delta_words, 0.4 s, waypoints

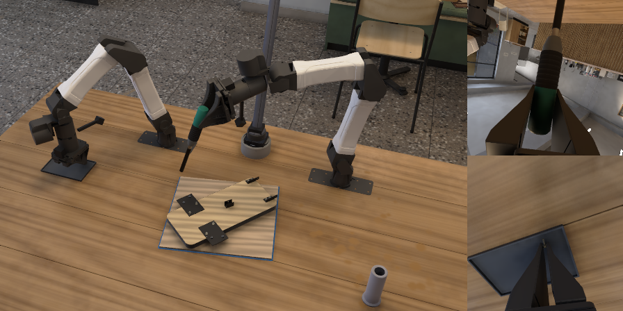R -471 1133 1315, 1 100 1, 89 -1 -46, 6. L -79 853 1155, -89 23 -40, 42 8 -90, 30. Camera 1150, 1 64 77, 100 -1 0

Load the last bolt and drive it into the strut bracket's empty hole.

R left 15 up 1 near 4 ccw 37 close 3 L left 4 up 6 away 5 tipleft 2 close 10
